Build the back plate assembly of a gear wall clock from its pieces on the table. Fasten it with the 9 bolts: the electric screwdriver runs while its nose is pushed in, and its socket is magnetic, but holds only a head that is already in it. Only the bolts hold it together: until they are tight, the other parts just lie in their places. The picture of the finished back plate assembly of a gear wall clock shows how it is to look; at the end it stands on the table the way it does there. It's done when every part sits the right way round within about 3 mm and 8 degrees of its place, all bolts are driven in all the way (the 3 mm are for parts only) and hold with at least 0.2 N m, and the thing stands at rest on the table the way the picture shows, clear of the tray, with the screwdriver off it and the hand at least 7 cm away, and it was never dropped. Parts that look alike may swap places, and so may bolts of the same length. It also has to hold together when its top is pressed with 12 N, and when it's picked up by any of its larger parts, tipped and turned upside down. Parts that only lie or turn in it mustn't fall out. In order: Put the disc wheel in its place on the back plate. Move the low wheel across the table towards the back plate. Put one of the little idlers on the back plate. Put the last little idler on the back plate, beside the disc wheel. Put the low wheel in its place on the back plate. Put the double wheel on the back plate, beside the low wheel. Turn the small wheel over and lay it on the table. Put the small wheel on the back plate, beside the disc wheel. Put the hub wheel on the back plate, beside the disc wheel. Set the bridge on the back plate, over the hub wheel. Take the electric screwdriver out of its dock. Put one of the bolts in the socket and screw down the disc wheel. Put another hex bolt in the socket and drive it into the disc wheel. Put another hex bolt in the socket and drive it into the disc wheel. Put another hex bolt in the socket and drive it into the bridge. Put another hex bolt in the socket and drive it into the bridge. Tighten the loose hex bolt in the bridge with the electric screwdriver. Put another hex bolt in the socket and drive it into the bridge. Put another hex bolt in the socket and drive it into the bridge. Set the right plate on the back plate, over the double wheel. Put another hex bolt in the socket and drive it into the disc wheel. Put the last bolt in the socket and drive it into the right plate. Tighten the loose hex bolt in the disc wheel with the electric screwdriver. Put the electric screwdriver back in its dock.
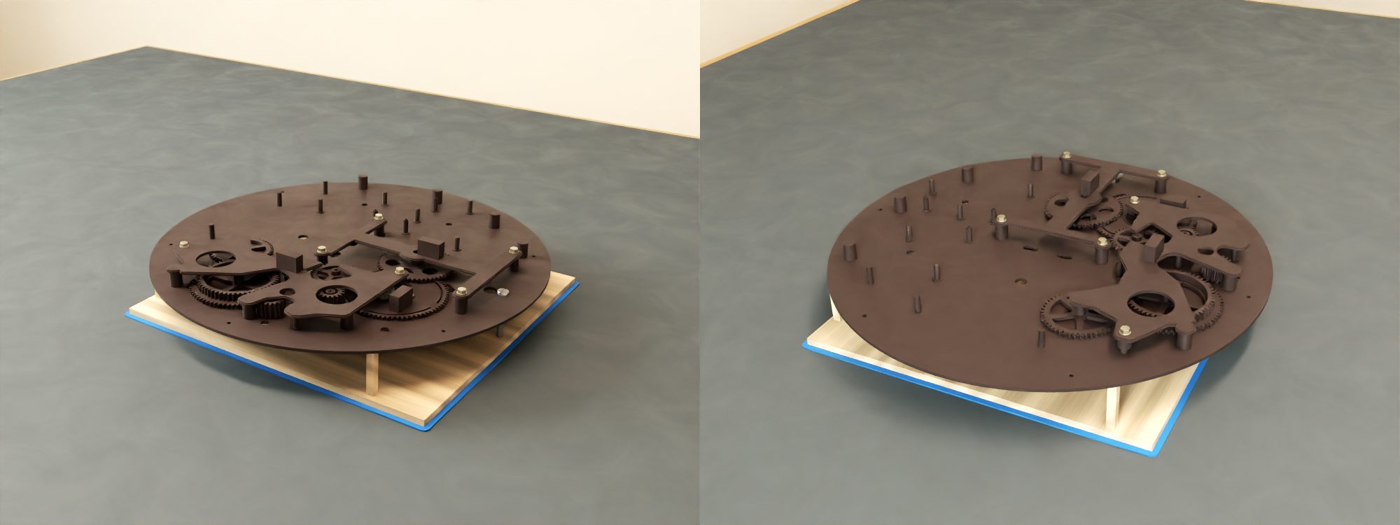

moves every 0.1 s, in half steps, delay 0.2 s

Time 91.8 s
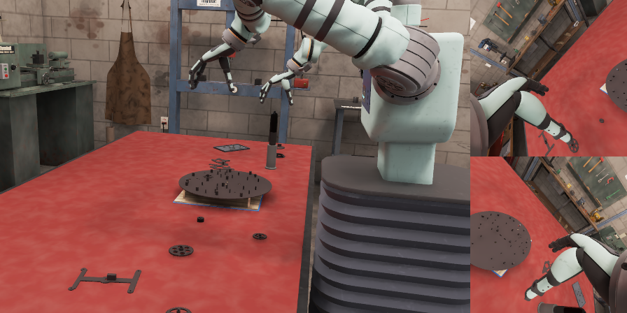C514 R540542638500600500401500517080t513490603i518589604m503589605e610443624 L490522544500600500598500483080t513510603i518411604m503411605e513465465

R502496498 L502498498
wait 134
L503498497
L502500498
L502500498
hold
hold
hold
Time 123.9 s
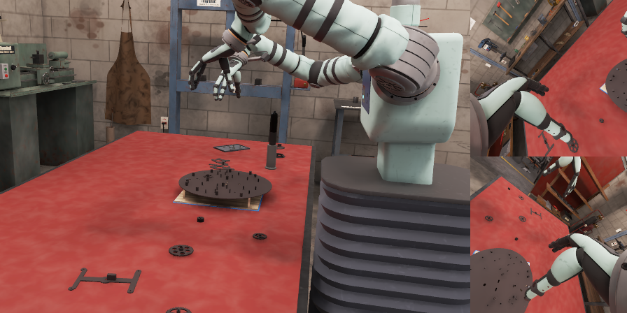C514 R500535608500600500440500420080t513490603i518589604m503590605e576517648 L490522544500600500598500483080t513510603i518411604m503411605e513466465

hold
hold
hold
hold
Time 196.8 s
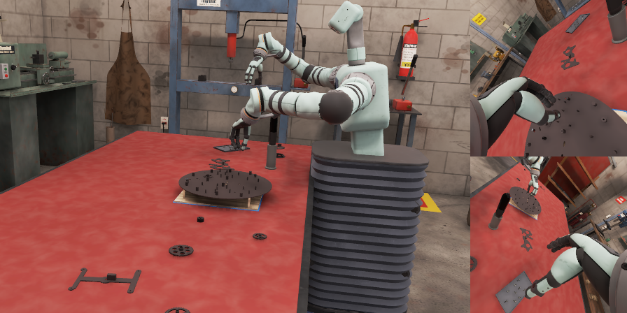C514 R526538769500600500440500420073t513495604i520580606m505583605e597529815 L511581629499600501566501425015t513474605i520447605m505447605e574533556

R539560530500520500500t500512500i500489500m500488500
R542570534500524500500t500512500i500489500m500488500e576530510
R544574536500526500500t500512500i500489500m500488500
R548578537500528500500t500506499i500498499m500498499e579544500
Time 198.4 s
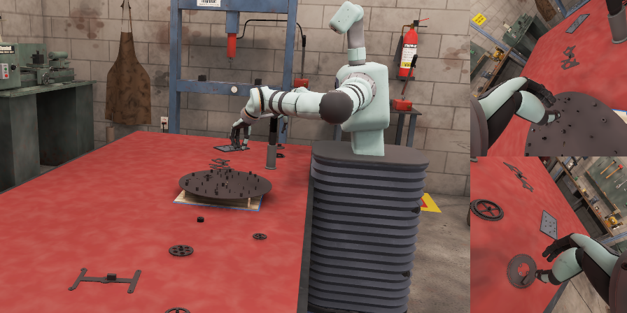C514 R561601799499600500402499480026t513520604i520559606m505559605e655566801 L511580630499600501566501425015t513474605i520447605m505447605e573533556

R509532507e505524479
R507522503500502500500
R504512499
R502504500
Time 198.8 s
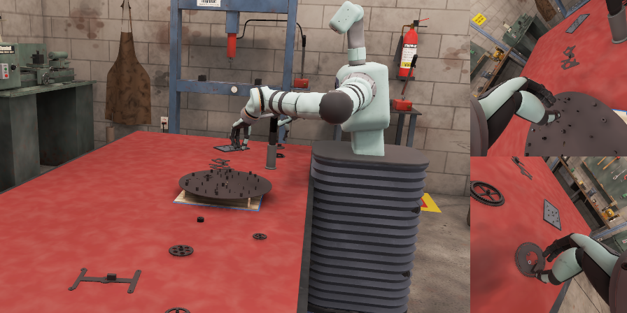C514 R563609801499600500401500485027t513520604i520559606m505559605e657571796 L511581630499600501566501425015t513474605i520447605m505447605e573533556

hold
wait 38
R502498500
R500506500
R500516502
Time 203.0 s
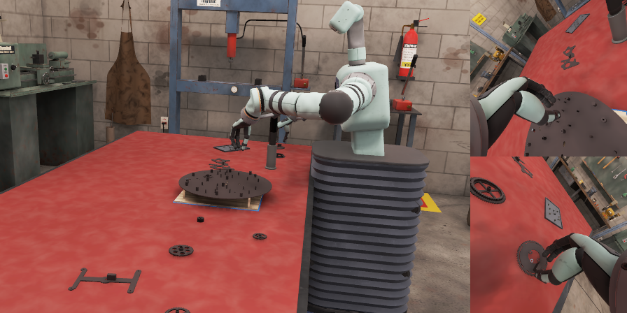C514 R563609801500600500401500485027t513520604i520559606m505559605e657572796 L511581630499600501566501425015t513474604i520447605m505447605e573533556

R500518502
R500516500
R500508500
hold
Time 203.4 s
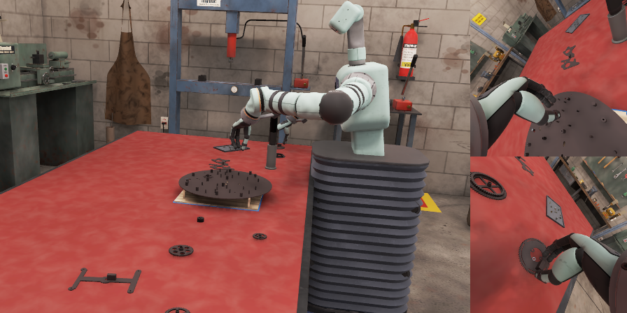C514 R563613801500600500401500485027t513520604i520559606m505559605e657574794 L511581630499600501566501425015t513474604i520447605m505447605e573533556

hold
Rt500505500i500494500m500495500
hold
Rt500505500i500494500m500495500
Rt500504500m500497500
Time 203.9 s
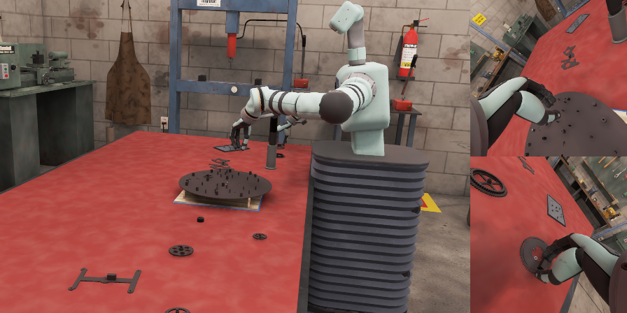C514 R562614801500600500401500485022t513522604i520556606m505556605e657574794 L511581630499600501566501425015t513474604i520447605m505447605e573533556

Rt500501500m500499500
hold
Rt500502499i500497499m500499499
Rm500499500
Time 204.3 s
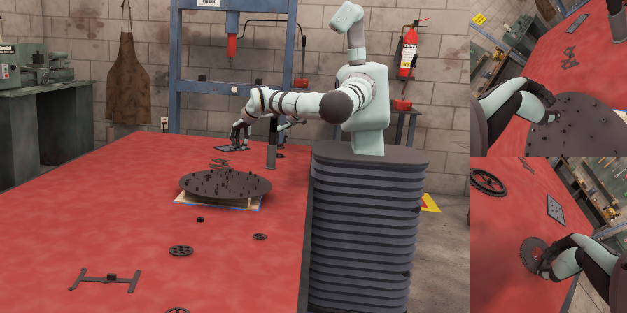C514 R562614801500600500401500485015t513525604i520553606m505553605e657574794 L511581630499600501566501425015t513474604i520447605m505447605e573533556

Rt500502500
hold
hold
hold
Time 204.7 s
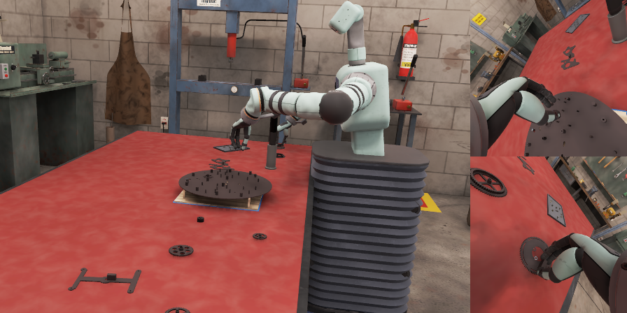C514 R562614801500600500401500485014t513525604i520552605m505552605e657574794 L511581630499600501566501425015t513474605i520447605m505447605e573533556

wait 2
R502494500
R504486499
R504478499
R502472500
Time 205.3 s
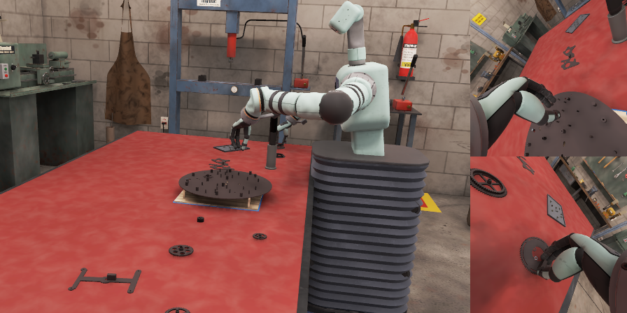C514 R563613801500600500401500485014t513525605i520551605m505552605e657573795 L511581630499600501566501425015t513474605i520447605m505447605e573533556

R502476500500500498500i499499500
hold
hold
hold
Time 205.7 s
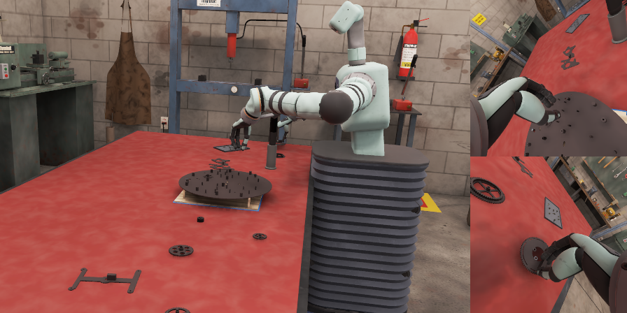C514 R563609801500600500401501485014t513525605i520552606m505552605e657570797 L511581630499600501566501425015t513474604i520447605m505447605e573533556

R502496500t501502499
hold
hold
hold
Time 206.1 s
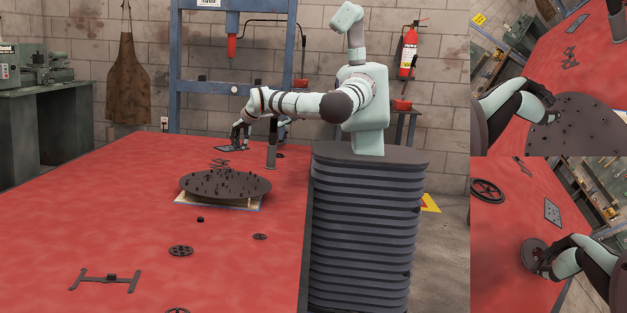C514 R563609801500600500401501485014t513525604i520552606m505552605e657570797 L511581630499600501566501425015t513474605i520447605m505447605e573533556

hold
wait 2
Rt500501500
hold
hold
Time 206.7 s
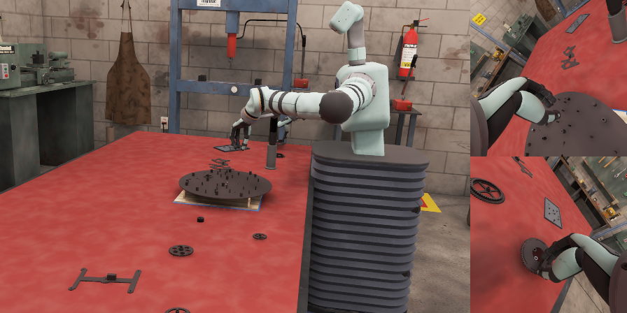C514 R563609801500600500401501485014t513525604i520552606m505552605e657570797 L511581630499600501566501425015t513474605i520447605m505447605e573533556

hold
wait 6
Rt499502500
hold
Ri500499500
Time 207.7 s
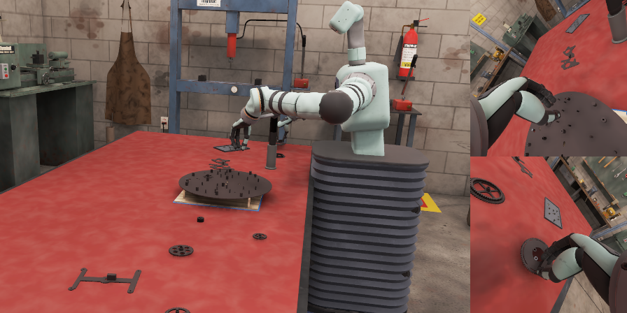C514 R563609801500600500401501485015t513525604i520552606m505552605e657570797 L511581630499600501566501425015t513474605i520447605m505447605e573533556

hold
Rt501502499
hold
Rm500499499
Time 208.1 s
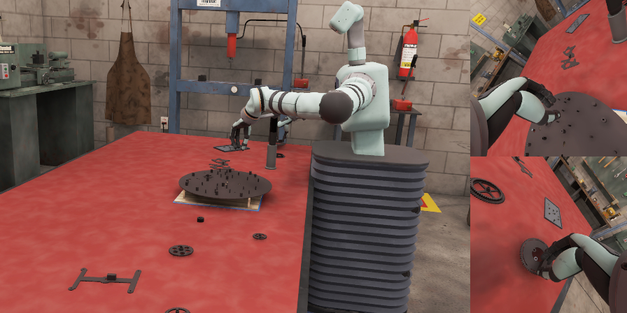C514 R563609801500600500401501485014t512525605i520552606m505552605e657570797 L511581630499600501566501425015t513474605i520447605m505447605e573533556

hold
Rt500501500
hold
R502496500
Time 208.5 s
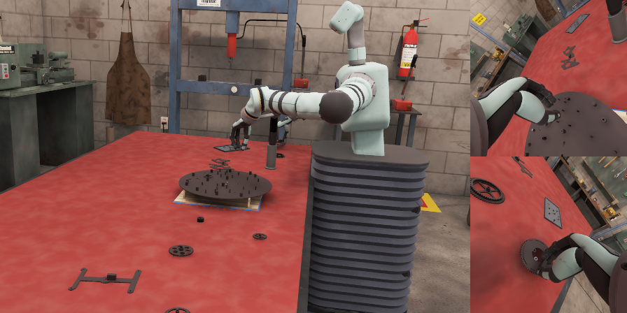C514 R563609801500600500401501485014t513525604i520552606m505552605e657570797 L511581630499600501566501425015t513474604i520447605m505447605e573533556

R502484500
R502470500500496502500
R498456498500484500500e491478520
R493442495500472500500
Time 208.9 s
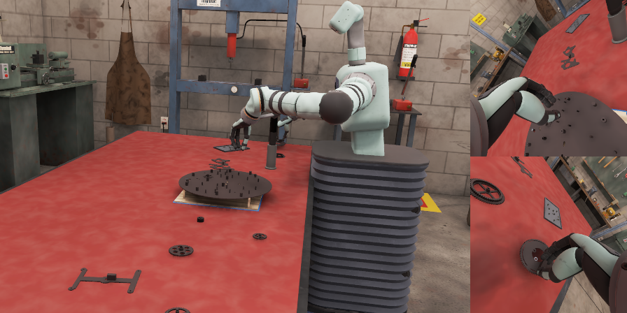C514 R563607801500600500401500485014t513525604i520552606m505552605e657568798 L511581630499600501566501425015t513474605i520447605m505447605e573533556

R479432485500460500500
R464426473500452500500
R450428463498448500500
R442434454498446500500e407460543
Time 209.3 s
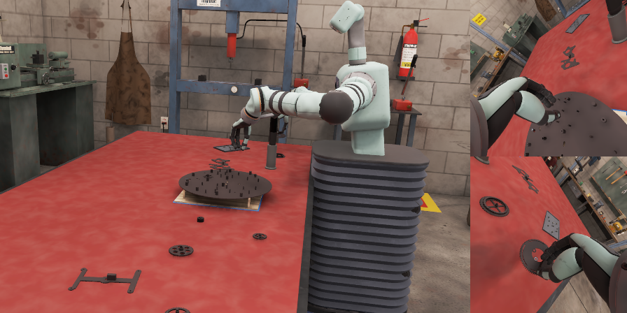C514 R559594799500600501408500461014t513525604i520552606m505552605e650559807 L511581630499600501566501425015t513474605i520447605m505447605e573533556

R438438451498446500500
R436440451500446500500
R438440451500446502500
R440442451498446502500e385480502
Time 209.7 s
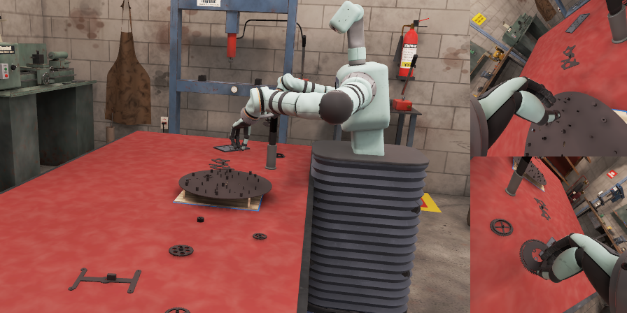C514 R546580789500600501431501428014t513525604i520552606m505552605e628549816 L511581630499600501566501425015t513474604i520447605m505447605e573533556

R440448455498450500500
R441454458500456500500
R450458463500462502500
R458462466498466502500
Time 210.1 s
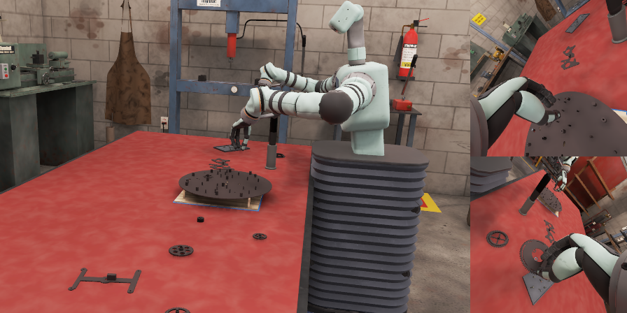C514 R532569779501600501464501407014t513525604i520552606m505552605e603544814 L511581630499600500566501425015t513474605i520447605m505447605e573533556

R467468471498472502500
R472472476500480502500
R486482486500488500500m500500501
R497492496
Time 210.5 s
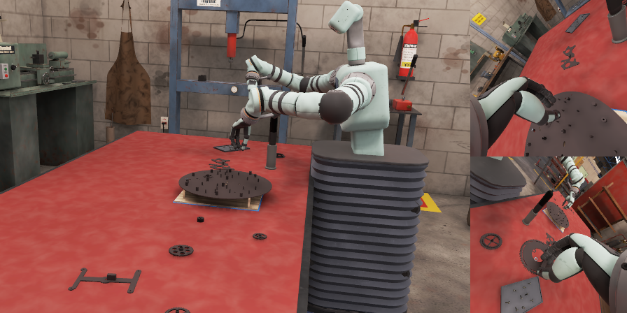C514 R523562772500600500488500401014t513525604i520552606m505552605e588541810 L511581629499600501566501425015t513474605i520447605m505447605e574532556

Rt500502499i500498499
R504498501500502502500t500502500m500499500
hold
Ri500499500m500499499
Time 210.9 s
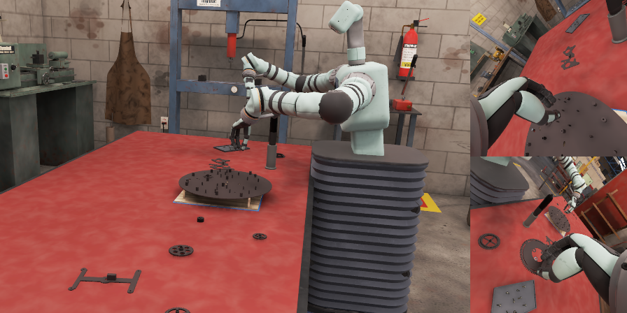C514 R521561771500600500491500400014t513525604i520551605m505552606e587541809 L511581630499600501566501425015t513474604i520447605m505447605e574532556

hold
hold
R502496500
Rt500502499 B500501500
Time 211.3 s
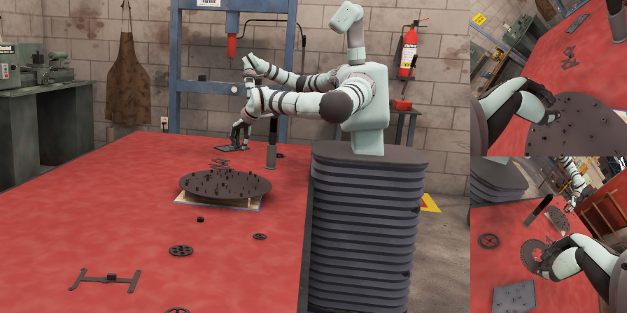C514 R521561771500600500491500400014t513525605i520551606m505552605e587541809 L511581629499600501566501425015t513474604i520447605m505447605e574532556

B500506500
B500513500
B500521500
B500529500
